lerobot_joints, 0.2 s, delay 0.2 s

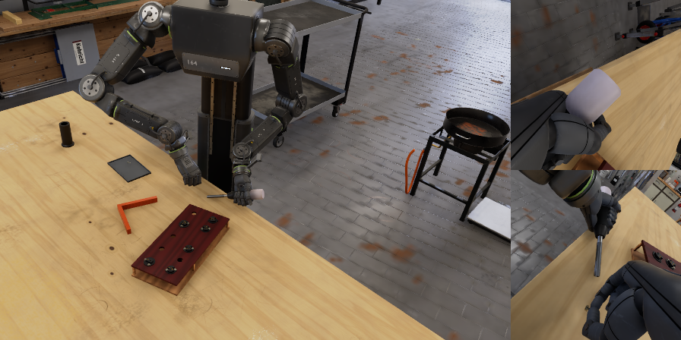R joints 36 36 -93 113 23 -47 33, 283 -6 791, -13 -3 -99, 50 86 -9, 0, tips 15 33 90, 16 43 92, 6 37 58, -8 35 52, -18 34 47. L joints -30 12 -25 103 -73 -43 -119, 362 195 819, 99 3 11, -9 -43 90, 0, tips 30 -55 86, 17 -31 59, 5 -29 58, -8 -26 55, -18 -25 53. Torso joints 817. Base. Camera 1541 431 1787, -81 -14 -57, -22 97 8
{"right_j1.pos": 35.8, "right_j2.pos": 36.1, "right_j3.pos": -93.3, "right_j4.pos": 112.6, "right_j5.pos": 22.7, "right_j6.pos": -46.6, "right_j7.pos": 32.6, "right_grip.pos": 0, "right_thumb_x.pos": 15.1, "right_thumb_y.pos": 32.8, "right_thumb_z.pos": 90.3, "right_index_x.pos": 15.9, "right_index_y.pos": 43.4, "right_index_z.pos": 91.7, "right_middle_x.pos": 5.8, "right_middle_y.pos": 36.8, "right_middle_z.pos": 58.4, "right_ring_x.pos": -8.1, "right_ring_y.pos": 34.6, "right_ring_z.pos": 51.6, "right_little_x.pos": -18.0, "right_little_y.pos": 33.6, "right_little_z.pos": 47.2, "left_j1.pos": -29.5, "left_j2.pos": 12.4, "left_j3.pos": -24.7, "left_j4.pos": 103.4, "left_j5.pos": -72.6, "left_j6.pos": -43.4, "left_j7.pos": -119.1, "left_grip.pos": 0, "left_thumb_x.pos": 29.8, "left_thumb_y.pos": -54.8, "left_thumb_z.pos": 85.5, "left_index_x.pos": 16.5, "left_index_y.pos": -30.7, "left_index_z.pos": 58.5, "left_middle_x.pos": 5.3, "left_middle_y.pos": -29.3, "left_middle_z.pos": 58.4, "left_ring_x.pos": -7.5, "left_ring_y.pos": -25.6, "left_ring_z.pos": 55.2, "left_little_x.pos": -18.0, "left_little_y.pos": -24.8, "left_little_z.pos": 53.1, "t1.pos": 816.9, "forward.pos": 0.0, "left.pos": 0.0, "turn_left.pos": 0.0}

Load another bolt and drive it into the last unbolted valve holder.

{"right_j1.pos": 24.3, "right_j2.pos": 34.5, "right_j3.pos": -83.4, "right_j4.pos": 112.5, "right_j5.pos": 9.0, "right_j6.pos": -49.2, "right_j7.pos": 50.1, "right_grip.pos": 0, "right_thumb_x.pos": 14.8, "right_thumb_y.pos": 34.1, "right_thumb_z.pos": 89.6, "right_index_x.pos": 15.8, "right_index_y.pos": 41.8, "right_index_z.pos": 90.8, "right_middle_x.pos": 5.7, "right_middle_y.pos": 36.8, "right_middle_z.pos": 58.4, "right_ring_x.pos": -8.1, "right_ring_y.pos": 34.7, "right_ring_z.pos": 51.4, "right_little_x.pos": -17.8, "right_little_y.pos": 33.1, "right_little_z.pos": 47.4, "left_j1.pos": -29.0, "left_j2.pos": 12.6, "left_j3.pos": -25.6, "left_j4.pos": 102.8, "left_j5.pos": -72.4, "left_j6.pos": -44.2, "left_j7.pos": -118.8, "left_grip.pos": 0, "left_thumb_x.pos": 27.9, "left_thumb_y.pos": -58.4, "left_thumb_z.pos": 82.9, "left_index_x.pos": 17.7, "left_index_y.pos": -39.6, "left_index_z.pos": 46.4, "left_middle_x.pos": 5.6, "left_middle_y.pos": -37.3, "left_middle_z.pos": 47.5, "left_ring_x.pos": -8.5, "left_ring_y.pos": -34.5, "left_ring_z.pos": 44.2, "left_little_x.pos": -18.6, "left_little_y.pos": -33.0, "left_little_z.pos": 38.2, "t1.pos": 818.1, "forward.pos": 0.1, "left.pos": -0.1, "turn_left.pos": 0.0}
